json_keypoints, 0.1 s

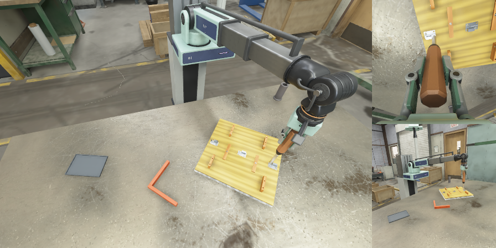R 812 83 184, 1 0 -100, -77 -63 -1, 27. Base. Camera 1029 -334 670, -61 16 -77, 26 96 -1
{"arm": {"points": [811.3, 82.7, 303.6, 830.3, 97.9, 183.7, 793.9, 67.9, 183.4]}, "base": [0.0, 0.0, 0.000]}

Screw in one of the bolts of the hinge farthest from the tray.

{"arm": {"points": [812.7, 82.4, 298.5, 825.6, 91.5, 178.7, 802.7, 72.7, 178.4]}}
